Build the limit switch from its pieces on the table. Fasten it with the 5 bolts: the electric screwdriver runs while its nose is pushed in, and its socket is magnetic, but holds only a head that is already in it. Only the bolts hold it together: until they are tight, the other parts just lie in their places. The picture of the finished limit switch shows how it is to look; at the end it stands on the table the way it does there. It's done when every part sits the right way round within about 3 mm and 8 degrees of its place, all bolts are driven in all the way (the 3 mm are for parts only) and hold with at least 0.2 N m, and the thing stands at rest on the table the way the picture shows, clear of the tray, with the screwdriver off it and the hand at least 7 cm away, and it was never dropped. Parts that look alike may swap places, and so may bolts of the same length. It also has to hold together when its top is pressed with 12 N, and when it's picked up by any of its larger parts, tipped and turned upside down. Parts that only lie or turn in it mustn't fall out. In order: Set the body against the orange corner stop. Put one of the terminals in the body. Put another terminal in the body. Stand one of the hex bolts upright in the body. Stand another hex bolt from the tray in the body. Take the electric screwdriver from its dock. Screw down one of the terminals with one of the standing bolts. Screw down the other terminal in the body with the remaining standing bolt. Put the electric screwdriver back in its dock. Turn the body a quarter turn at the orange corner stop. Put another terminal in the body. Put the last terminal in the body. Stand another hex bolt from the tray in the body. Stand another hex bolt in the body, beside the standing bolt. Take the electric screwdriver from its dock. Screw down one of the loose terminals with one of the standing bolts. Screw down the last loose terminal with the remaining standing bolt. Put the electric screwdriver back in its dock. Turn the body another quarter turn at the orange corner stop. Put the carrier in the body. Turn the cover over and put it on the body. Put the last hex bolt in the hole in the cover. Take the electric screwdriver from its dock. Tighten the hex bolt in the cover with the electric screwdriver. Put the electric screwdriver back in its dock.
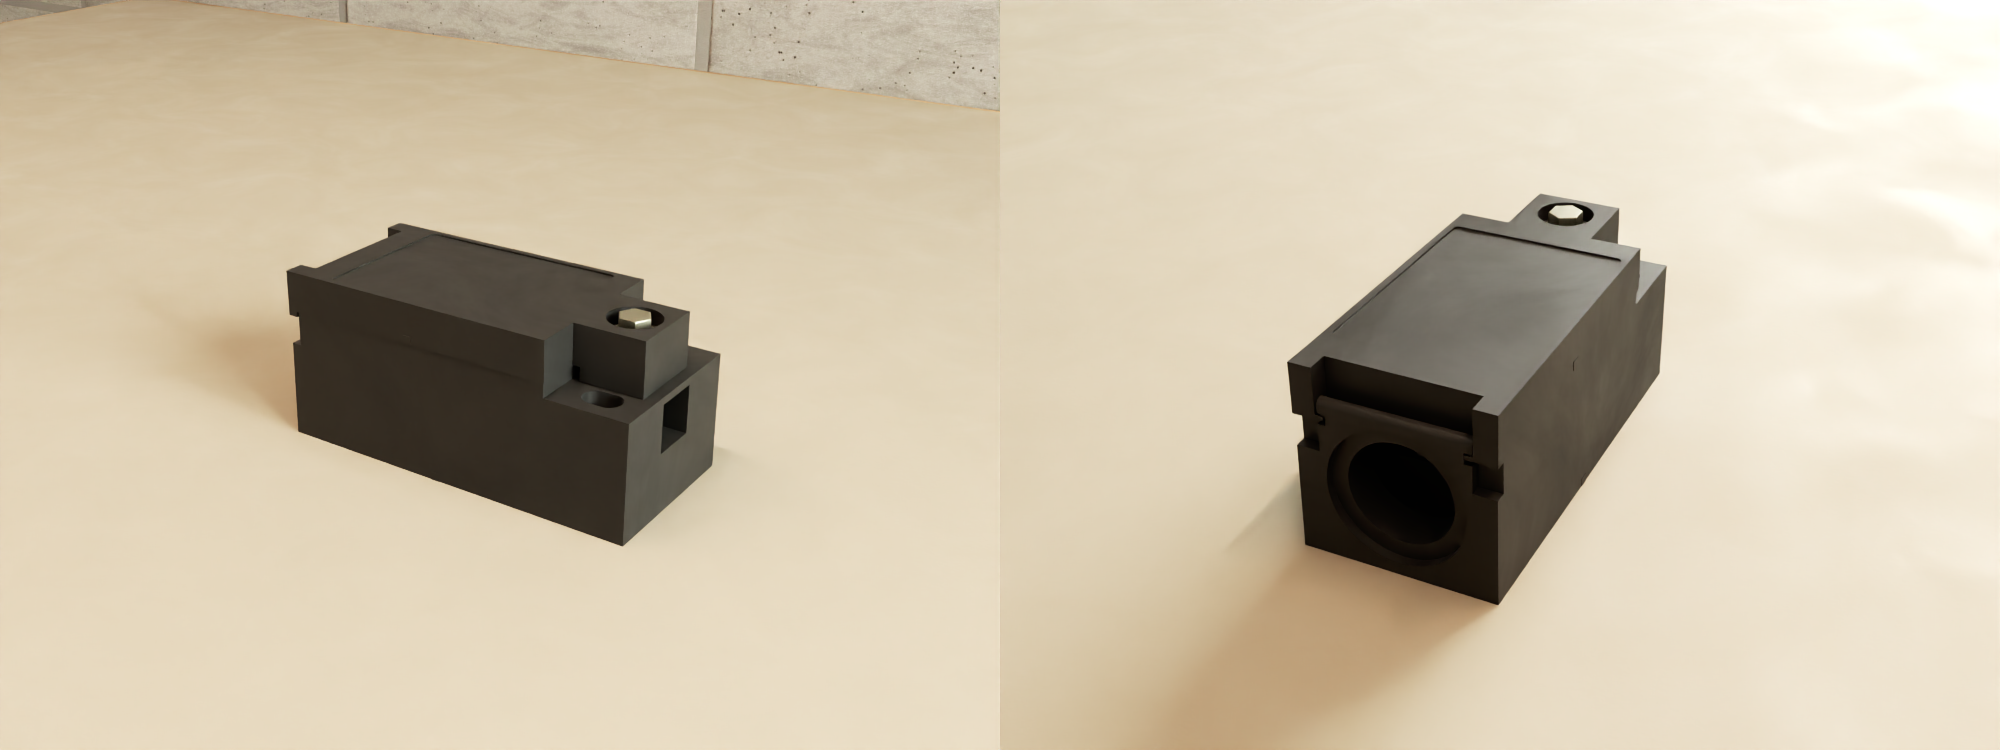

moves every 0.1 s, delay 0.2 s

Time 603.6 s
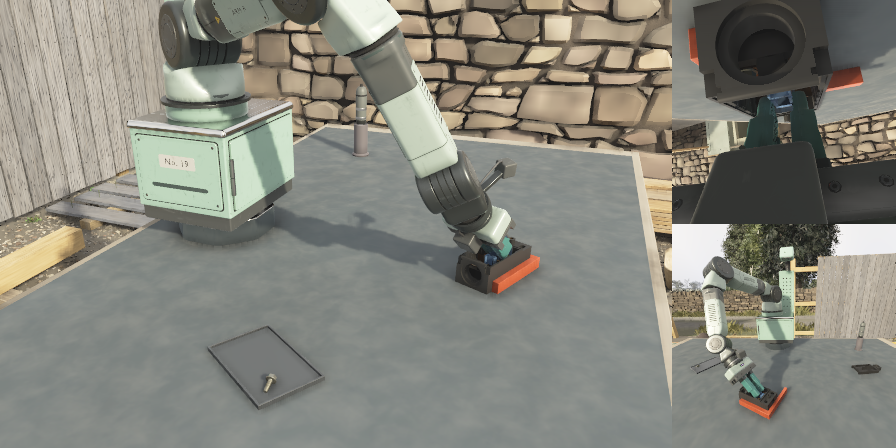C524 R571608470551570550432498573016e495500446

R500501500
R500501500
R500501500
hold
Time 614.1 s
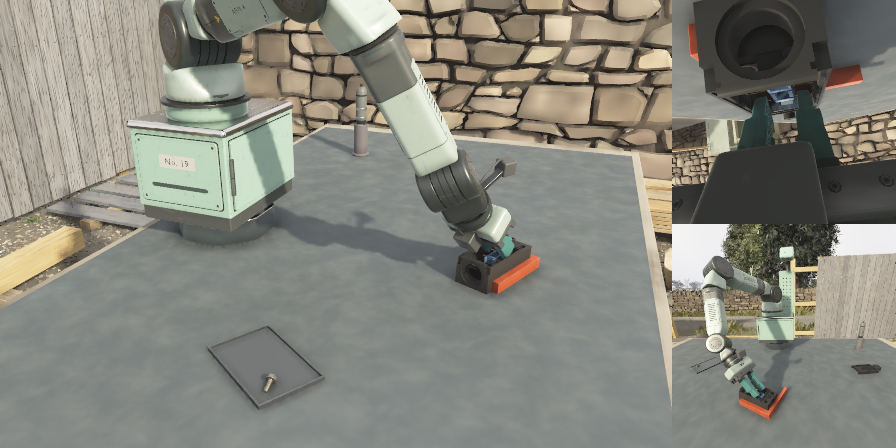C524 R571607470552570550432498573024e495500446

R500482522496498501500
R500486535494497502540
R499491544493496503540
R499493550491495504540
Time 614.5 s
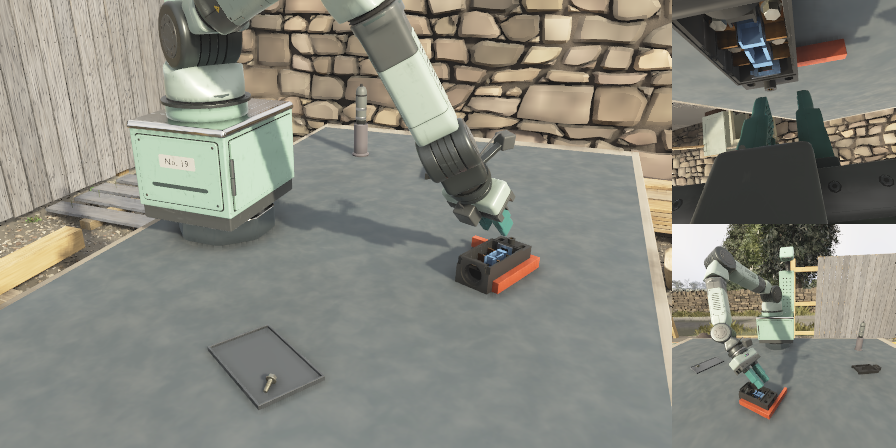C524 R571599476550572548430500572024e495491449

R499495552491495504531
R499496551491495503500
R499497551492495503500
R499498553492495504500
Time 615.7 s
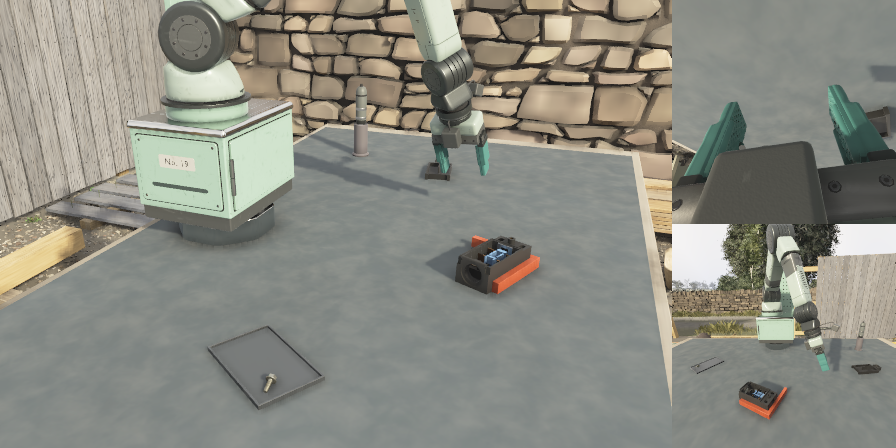C524 R570596542527593526415510551075e516471512

R499504553492494505500
R499505552493493505500
R499505552493493505500
R499506552493494505500
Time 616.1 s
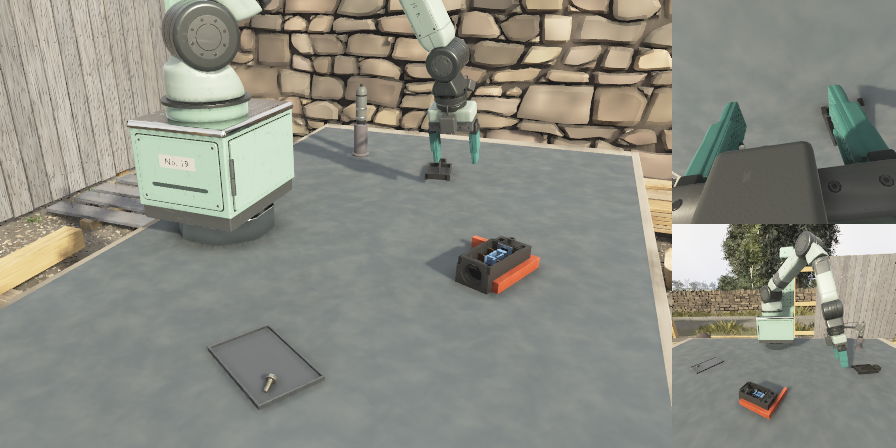C524 R570598564517597517410508542075e512474548

R498507552493494505500
R499508550493494505500
R499510550494494505500
R499513546495494505500
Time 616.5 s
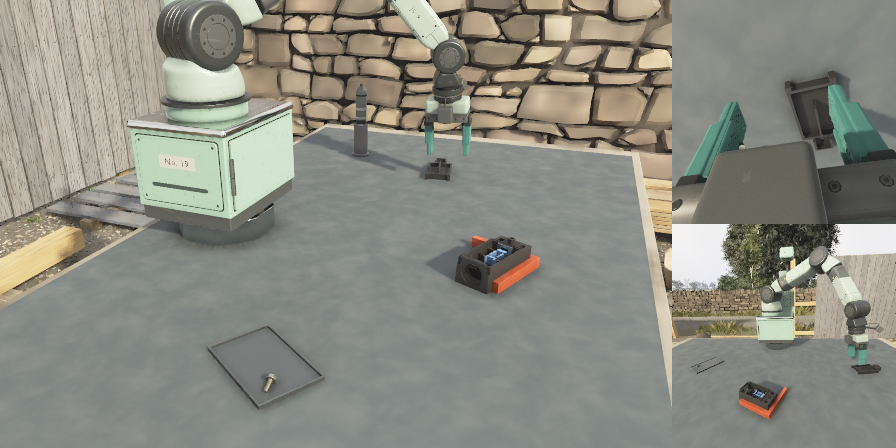C524 R570600587508599508406505533075e506485570

R500515538496495504500
R500516526497497503500
R500516513
R500513504
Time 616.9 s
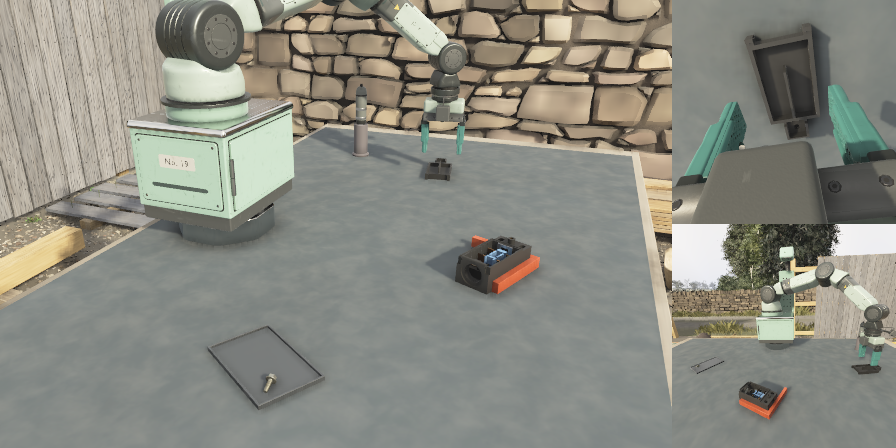C524 R570606605501600501403500525075e504501581

hold
hold
hold
hold
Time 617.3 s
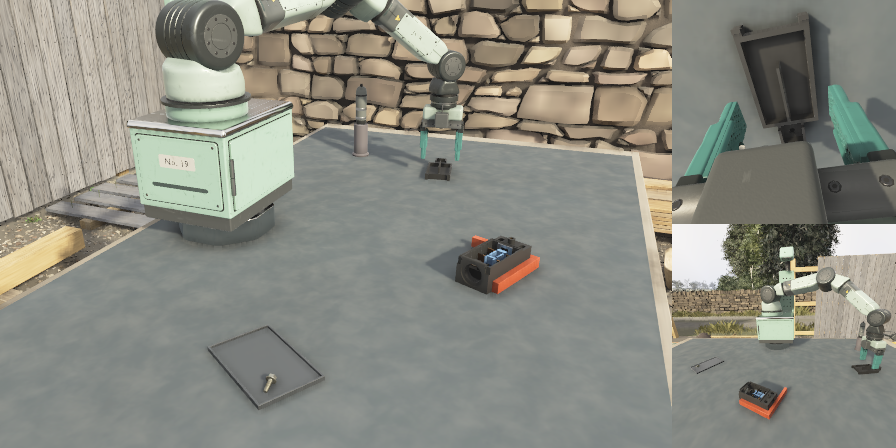C524 R570610607500600500403500524075e505507582

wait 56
R500502500
R500506500
R500511499
R500516499
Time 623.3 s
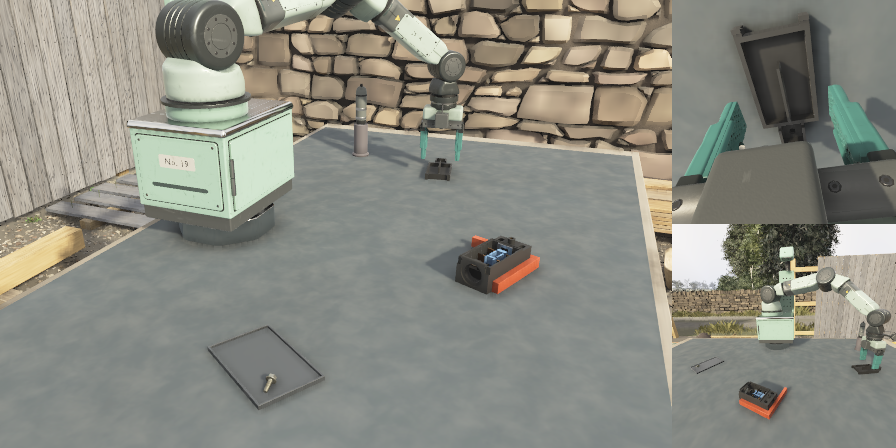C524 R570610607500600501403500524075e505507582

R499518500499500500500
R499514501
R500509500
hold
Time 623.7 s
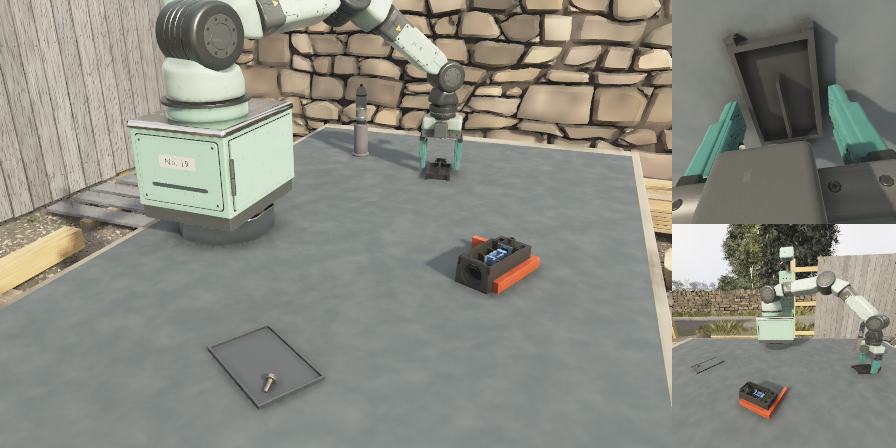C524 R569617607500600500403500525075e506512582

R500502500
R500501500500500500460
R500501500500500500460
R500500500500500500460
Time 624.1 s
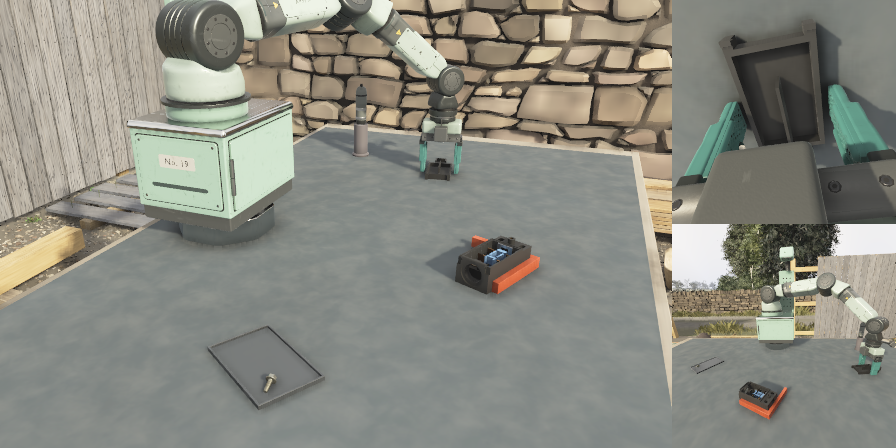C524 R569619607500600500403500525075e506514582

R500500500500500500460
R500500500500500500490
R500500500500500500490
R500500500500500500490
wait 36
R500495500
R500489500
R499483494500499500500
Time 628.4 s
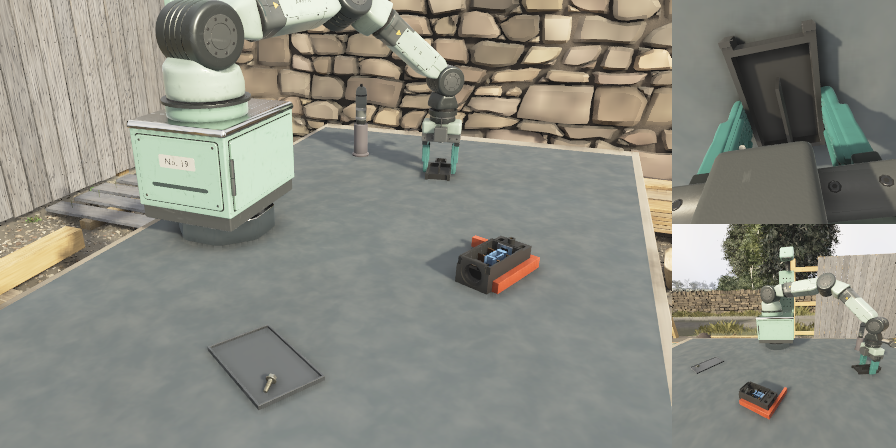C524 R569619606500600500403500525060e506514582

R496480486500498500500
R493480474500496500500
R489483462500493500500
R487486453500492501500
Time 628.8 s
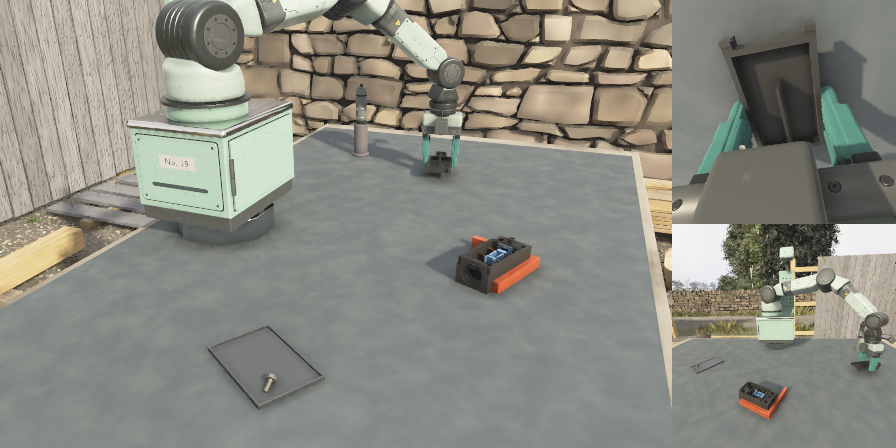C524 R569613604500600500403500523060e505507581

R486490451500492501500
R487494450500492500500
R486497450500492500500
R486499451500492501500
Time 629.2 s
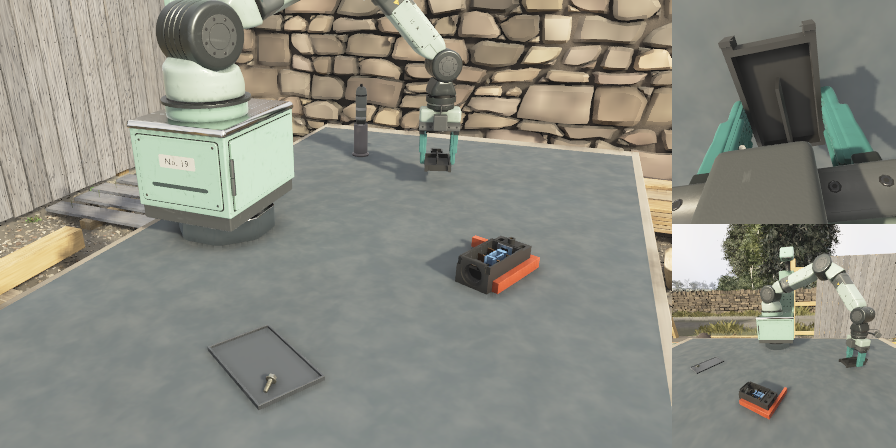C524 R563607585500600500401500512060e506491574

R486501450499491501500
R486505451500492500500
R486509451500492500500
R488513459500493500500
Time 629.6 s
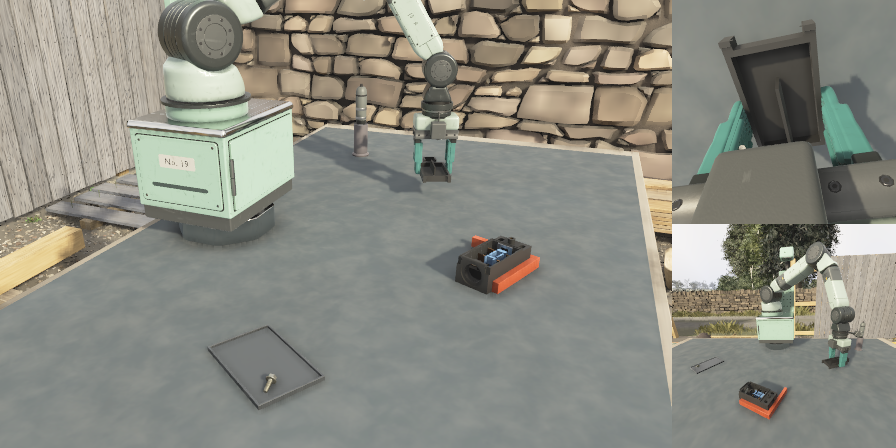C524 R557606564500600500400500499060e509481562

R491517470500495500500
R494517482
R497516493
R499510499
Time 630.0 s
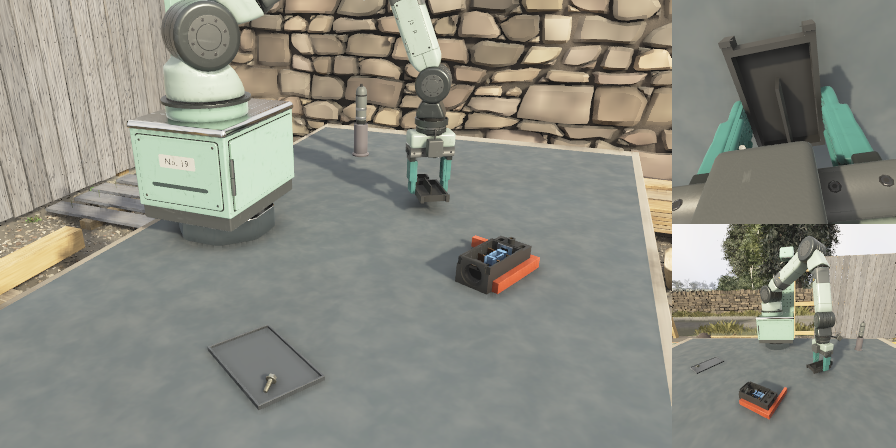C524 R552612547500600501401500489060e516480549

hold
hold
hold
R500500500
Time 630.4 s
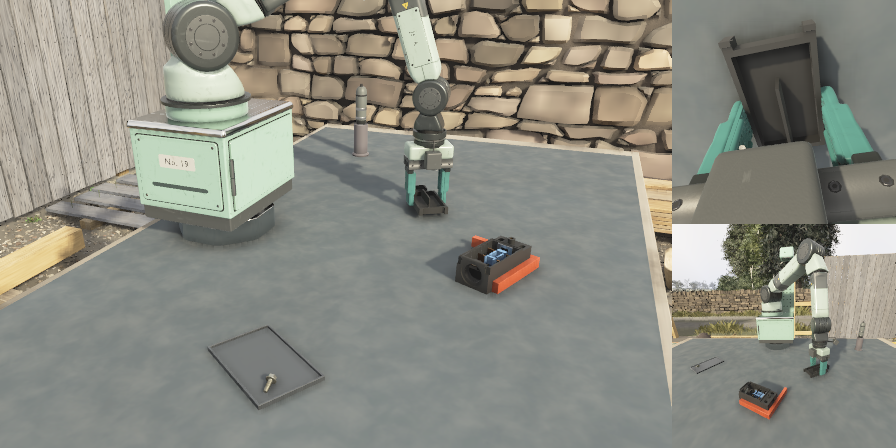C524 R551616545500600501401500489060e518483547

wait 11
R500503500500499500500
R500505500
R500506500
R501505500
R501503500
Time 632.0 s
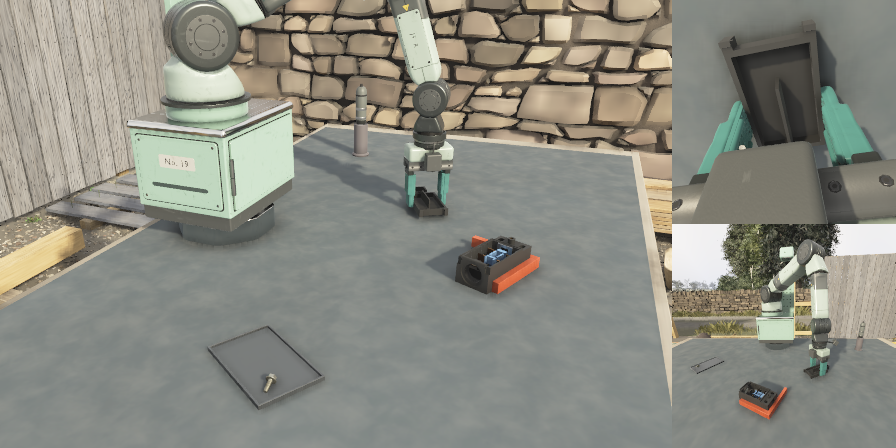C524 R551617545500600501401500488060e519484547

R500502500
hold
R500501500500500500515
hold
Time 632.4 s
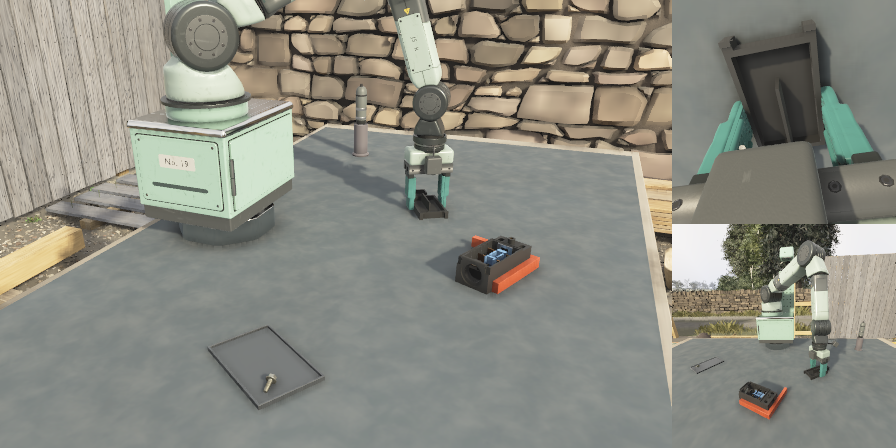C524 R551619545500600501401500488060e520485547

R500501500
hold
hold
hold
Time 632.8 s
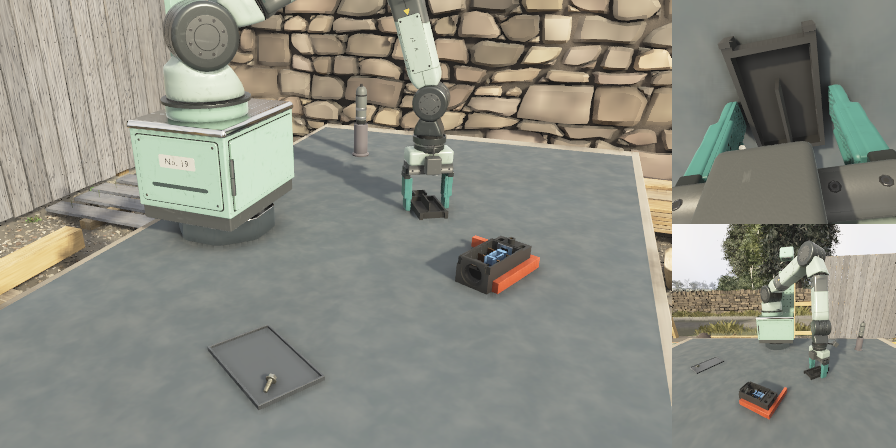C524 R551619545500600500401500488075e520485547

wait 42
R500499500
R500495500
R500490500499500500500
R500485501496500500500
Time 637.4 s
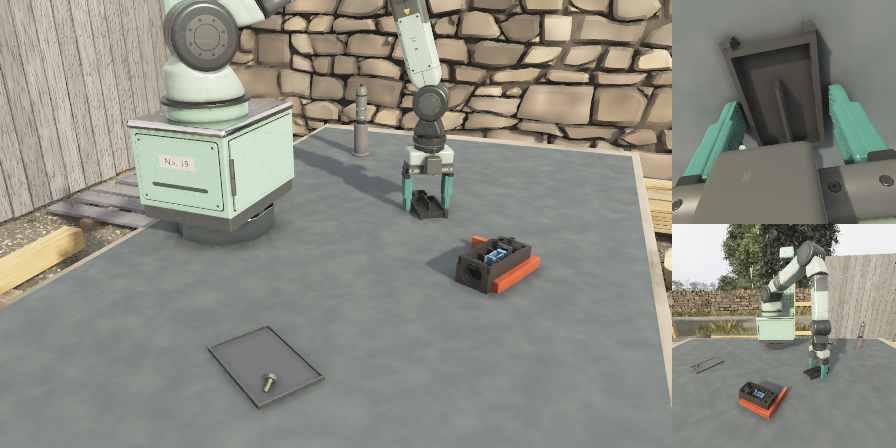C524 R551619545500600501401500488075e520485547

R499483503492500500500
R499483504485500499500
R499485504479500498507
R500492504478500497500
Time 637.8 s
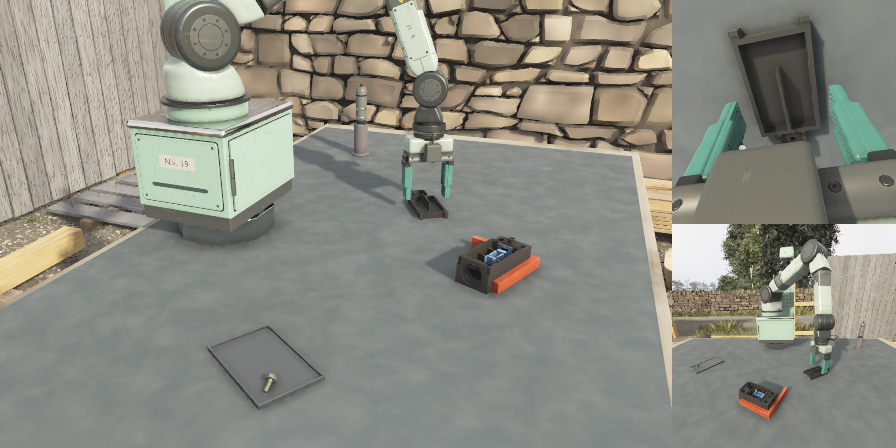C524 R551612545500600492401499488075e515482554

R500500502481500497500
R500506500488500498500
R501509498
R501507498
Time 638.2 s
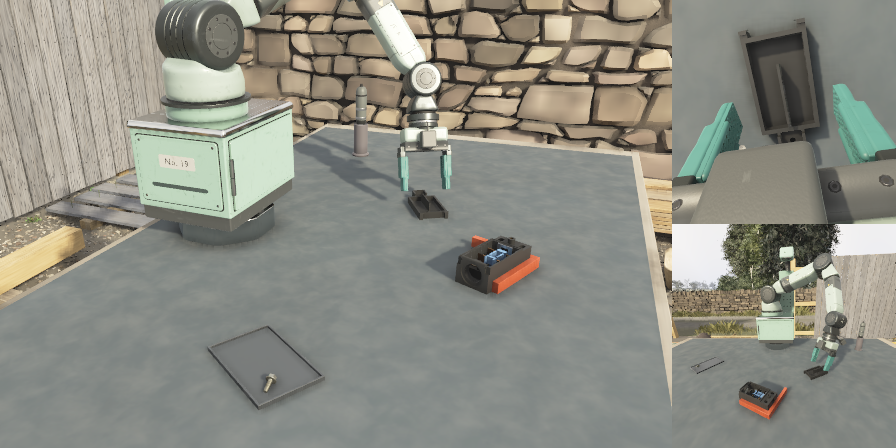C524 R551610547504593464401500488082e500490580

hold
hold
hold
hold
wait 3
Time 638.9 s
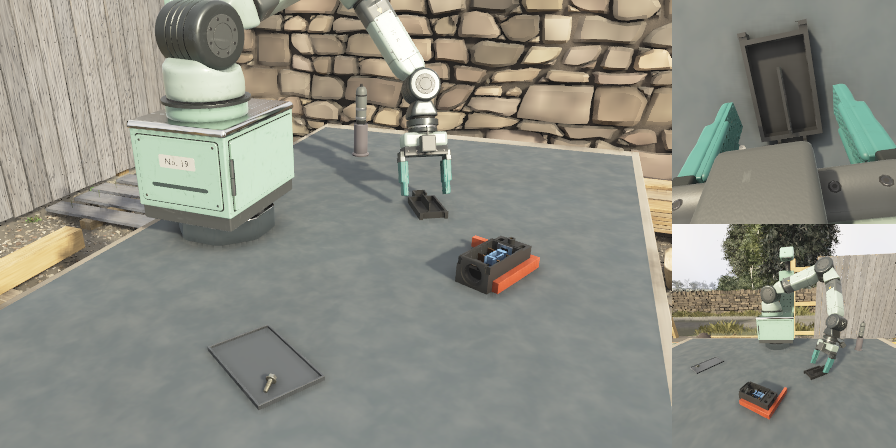C524 R551612546504593463401500489082e499494582

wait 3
R500502499
R500507498500499500500
R500512497
R500512497
R500510498
hold
